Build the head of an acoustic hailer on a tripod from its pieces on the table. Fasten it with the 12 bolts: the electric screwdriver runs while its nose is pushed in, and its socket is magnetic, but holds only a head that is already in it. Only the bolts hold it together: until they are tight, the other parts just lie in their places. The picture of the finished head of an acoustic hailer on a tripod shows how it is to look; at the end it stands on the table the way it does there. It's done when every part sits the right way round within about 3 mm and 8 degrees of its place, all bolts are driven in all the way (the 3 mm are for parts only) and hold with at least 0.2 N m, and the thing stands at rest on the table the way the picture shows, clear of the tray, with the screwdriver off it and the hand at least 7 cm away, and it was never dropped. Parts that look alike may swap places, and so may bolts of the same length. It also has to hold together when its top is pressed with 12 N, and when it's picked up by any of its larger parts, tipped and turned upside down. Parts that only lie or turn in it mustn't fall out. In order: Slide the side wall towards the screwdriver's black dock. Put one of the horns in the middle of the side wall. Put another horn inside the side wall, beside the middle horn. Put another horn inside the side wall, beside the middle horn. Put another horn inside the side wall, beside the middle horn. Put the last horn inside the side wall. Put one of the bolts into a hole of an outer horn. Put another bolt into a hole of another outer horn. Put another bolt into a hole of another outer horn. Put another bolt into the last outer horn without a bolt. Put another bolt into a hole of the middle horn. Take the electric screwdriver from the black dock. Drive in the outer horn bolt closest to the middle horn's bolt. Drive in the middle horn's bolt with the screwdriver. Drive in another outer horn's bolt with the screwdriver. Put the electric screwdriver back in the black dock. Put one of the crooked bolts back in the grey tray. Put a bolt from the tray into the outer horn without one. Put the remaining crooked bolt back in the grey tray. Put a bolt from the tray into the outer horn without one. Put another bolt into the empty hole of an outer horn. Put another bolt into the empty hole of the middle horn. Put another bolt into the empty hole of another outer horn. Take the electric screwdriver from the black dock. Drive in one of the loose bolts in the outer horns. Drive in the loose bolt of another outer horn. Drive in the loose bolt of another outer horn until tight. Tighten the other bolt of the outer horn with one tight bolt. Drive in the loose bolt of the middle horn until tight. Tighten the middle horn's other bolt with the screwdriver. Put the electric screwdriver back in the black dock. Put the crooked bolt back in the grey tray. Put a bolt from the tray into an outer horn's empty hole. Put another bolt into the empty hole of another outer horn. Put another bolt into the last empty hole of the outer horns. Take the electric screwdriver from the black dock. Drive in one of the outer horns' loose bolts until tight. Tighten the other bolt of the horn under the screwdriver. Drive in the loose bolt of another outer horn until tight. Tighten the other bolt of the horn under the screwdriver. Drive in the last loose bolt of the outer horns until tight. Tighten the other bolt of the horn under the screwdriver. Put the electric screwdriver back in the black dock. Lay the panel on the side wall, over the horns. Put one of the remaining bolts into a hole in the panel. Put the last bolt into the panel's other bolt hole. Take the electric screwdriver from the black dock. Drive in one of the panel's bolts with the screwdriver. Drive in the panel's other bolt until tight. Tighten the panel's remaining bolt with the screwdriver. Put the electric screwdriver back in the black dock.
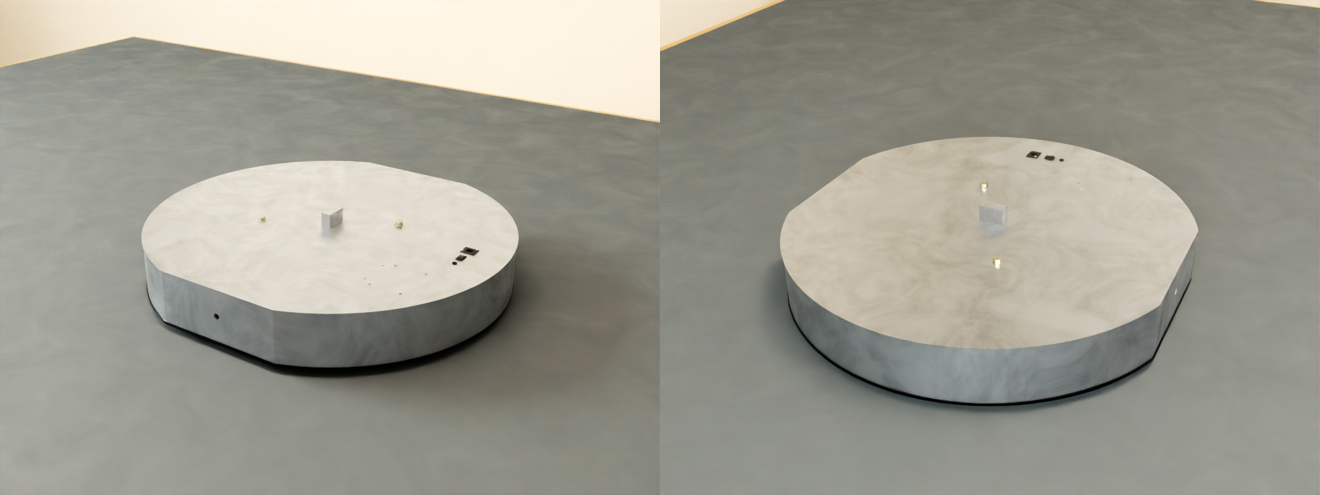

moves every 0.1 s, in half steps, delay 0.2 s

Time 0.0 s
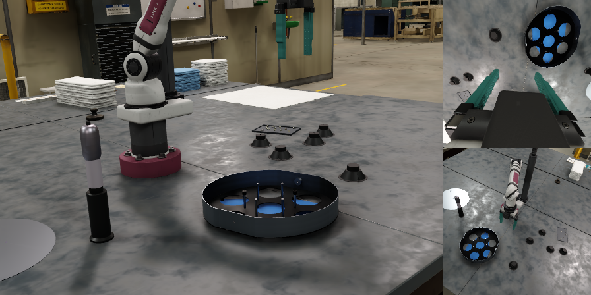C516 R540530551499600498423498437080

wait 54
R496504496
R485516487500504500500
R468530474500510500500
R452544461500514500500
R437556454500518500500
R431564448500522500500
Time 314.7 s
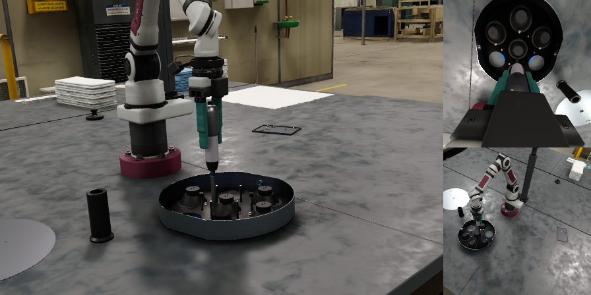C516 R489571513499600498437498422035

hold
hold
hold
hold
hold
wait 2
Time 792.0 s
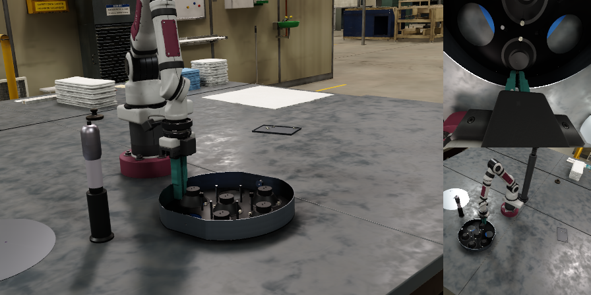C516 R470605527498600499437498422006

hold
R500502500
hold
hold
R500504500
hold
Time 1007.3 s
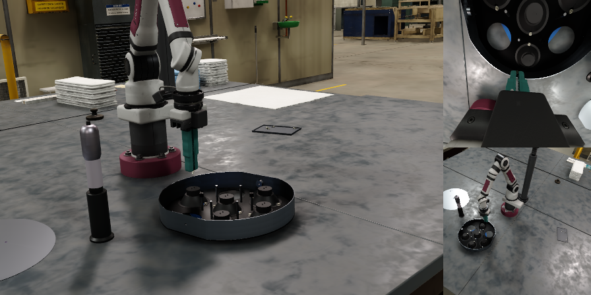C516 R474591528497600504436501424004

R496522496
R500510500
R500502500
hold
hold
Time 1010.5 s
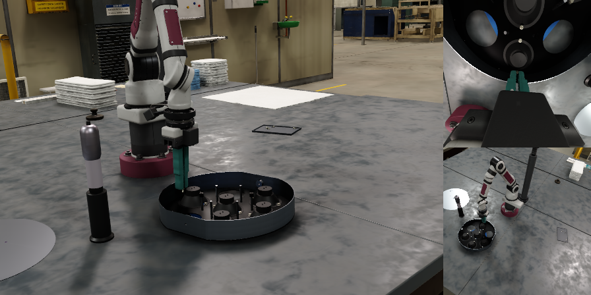C516 R471600526495600502438498422004

hold
hold
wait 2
R500502500
hold
R500502500
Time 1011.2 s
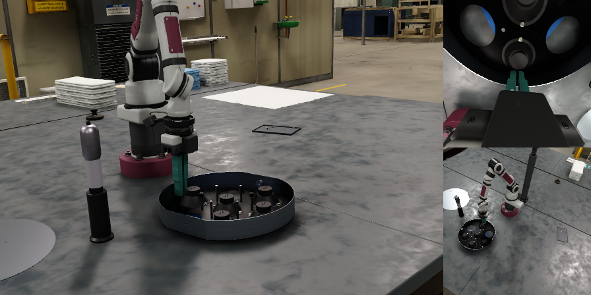C516 R470603527495600501438498422004

hold
R500502500
R500502500
R500502500
R500502500
R500502500
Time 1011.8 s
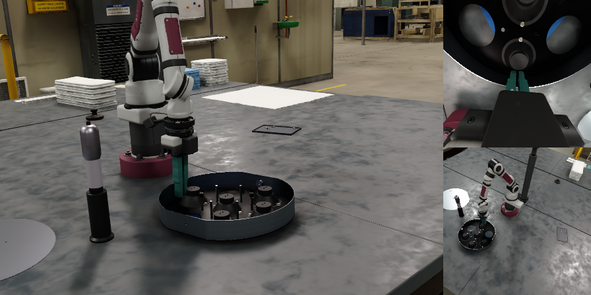C516 R470603527495600501438498422004

R500502500
R500502500
hold
R500502500
hold
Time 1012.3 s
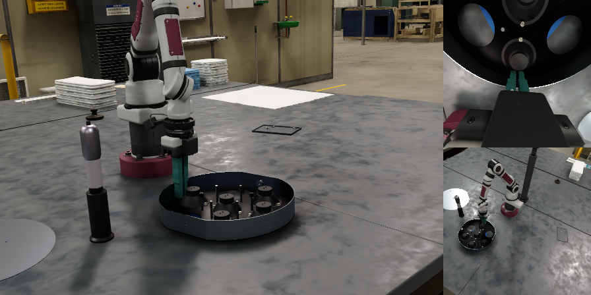C516 R470604527495600501438498422004

hold
hold
hold
hold
hold
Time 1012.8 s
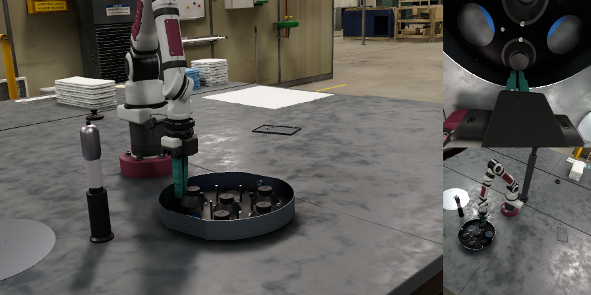C516 R470604527495600501438498422004

R502502498
hold
hold
R502504498
hold
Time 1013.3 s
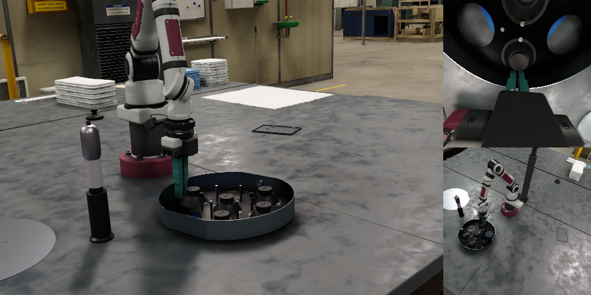C516 R470604527495600502438498422004

R502502498
R502502500
R500502500
hold
R500504500
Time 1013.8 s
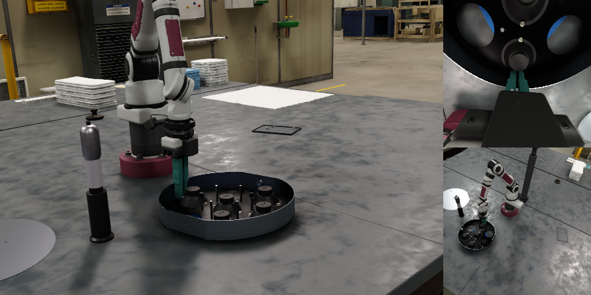C516 R470604527495600501438498422004

hold
hold
hold
R500502500
hold
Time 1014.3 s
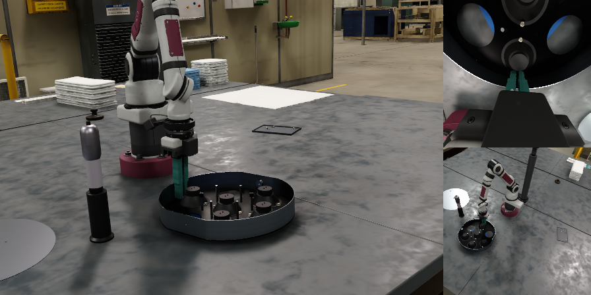C516 R470604527495600501438498422004

hold
hold
hold
hold
hold
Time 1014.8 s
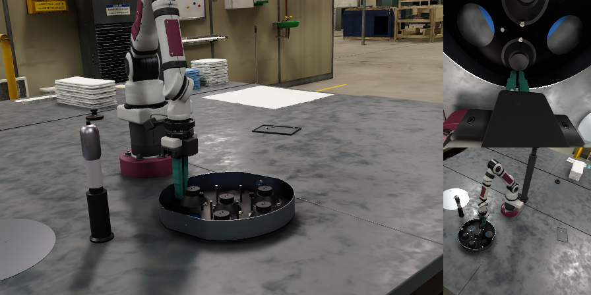C516 R470604527495600501438498422004

hold
hold
R500500500
hold
hold
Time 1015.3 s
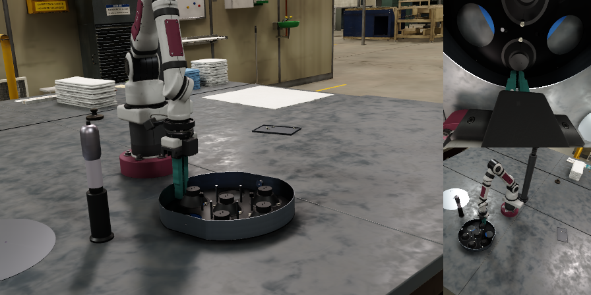C516 R470604527495600501438498422004

hold
hold
hold
hold
hold
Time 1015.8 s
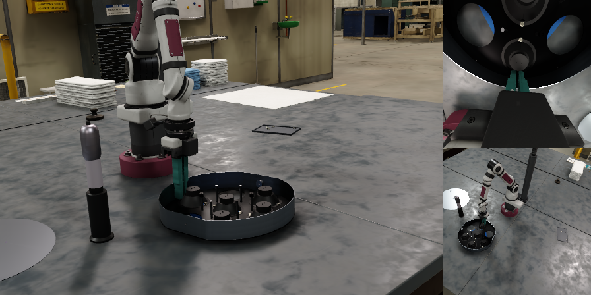C516 R470604527495600501438498422004

R500500500500500500515
R500500500500500500505
hold
hold
hold
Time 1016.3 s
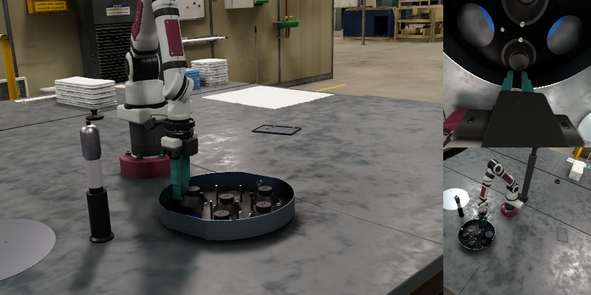C516 R470604527495600501438498422013

hold
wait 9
R502492500
R504476498
R506464496
R506466496
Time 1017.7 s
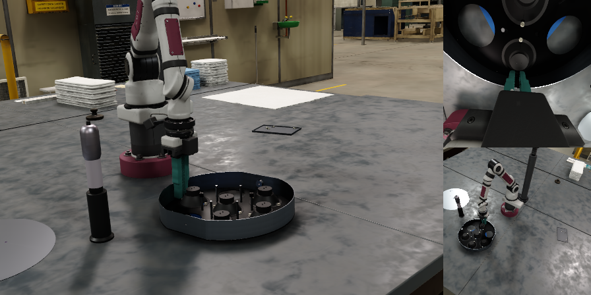C516 R470602526495600501438498422009

R504476498
R502488500
hold
hold
hold
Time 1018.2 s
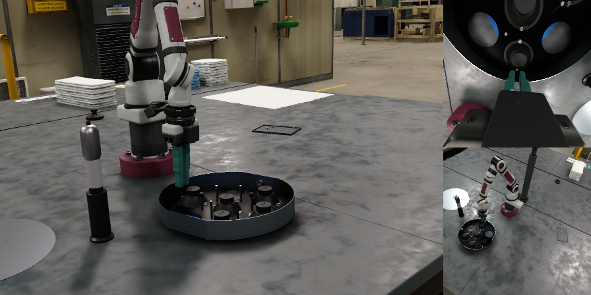C516 R471597526495600501438498422009

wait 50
R504486502500494500500
R512472507500488500500
R535464520500476500500
R560468536500468500500
R579476547502460500500
R589486553502456498500
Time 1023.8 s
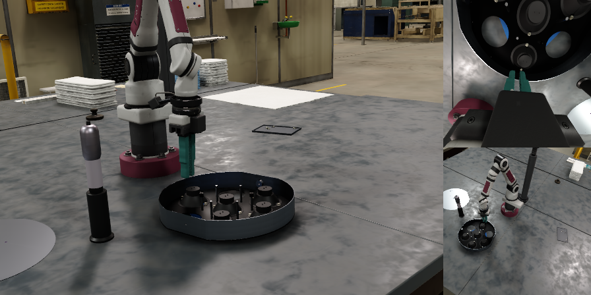C516 R478590530495600500450497413009

R594496557502452498500
R594504559502450498500
R590506565504448498500
R586504573504446496500
R581504579504446496500
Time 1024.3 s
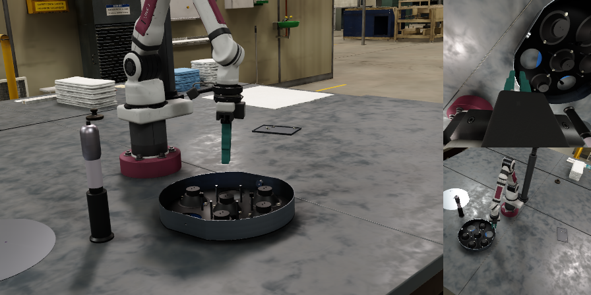C516 R500589544494600498490497401009

R575506584504444496500
R565508590504444498500
R558508597504442498504
R550508601504442498500
R546506605504442498500
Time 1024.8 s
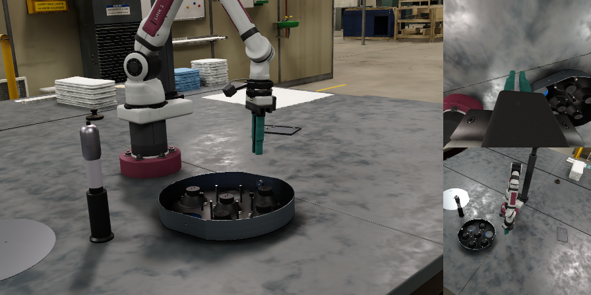C516 R518591565496600496539498408009

R540504606504440498500
R532502604506440498500
R528500607506440498500
R524500609504440498500
R520504609504440498503
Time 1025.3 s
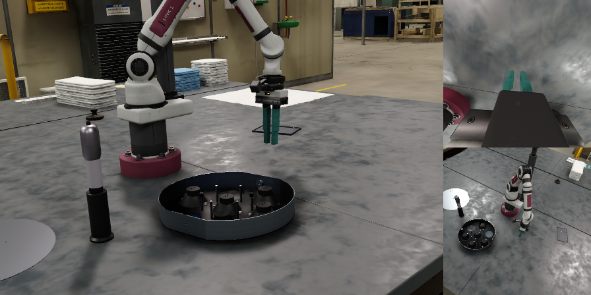C516 R528591591498600496580499440013

R517506611506440500500
R515506615506440500497
R513508615504440500500
R511506614504440500500
R509504612504442500500
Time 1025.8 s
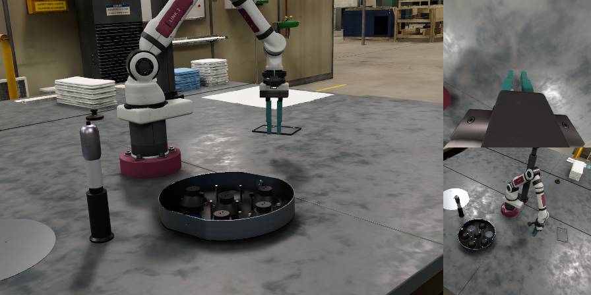C516 R533592618500600497599500488012

R507502612504442500500
R503502614506442500500
R499502612506444500500
R497504610504446500500
R495504611504448500500
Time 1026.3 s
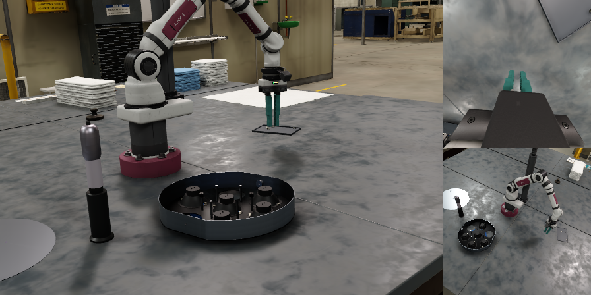C516 R535593646501600499592500538012

R495504611504448500500
R495506613504448500500
R495510611504450500500
R494516605504456500500
R494522597504460500500
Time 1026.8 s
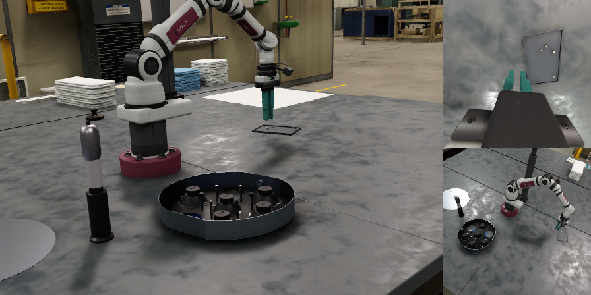C516 R534594674501600499566500575012

R495532576504466500500
R497538554504474500500
R500538532504482500500
R501532516504490500500
R500520506
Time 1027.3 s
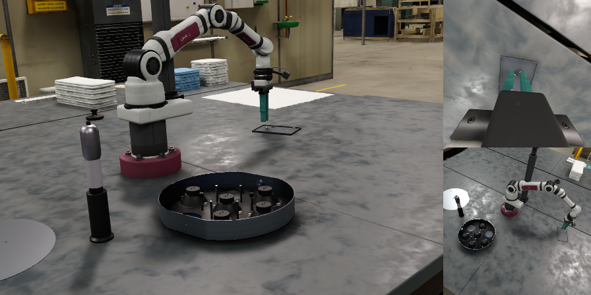C516 R533602692500600500544500590012

hold
R502502500
hold
hold
hold
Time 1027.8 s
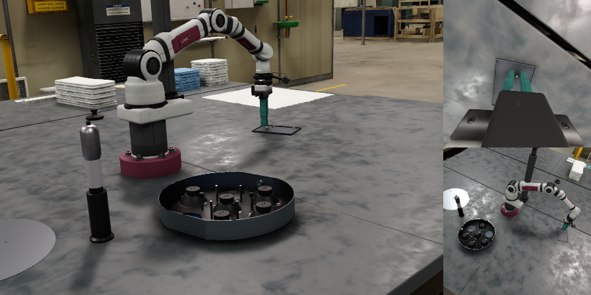C516 R533604692500600502542498591012

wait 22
R500506500500496500500
R502514500500492500500
R502516500500490500500
hold
R500504500
hold
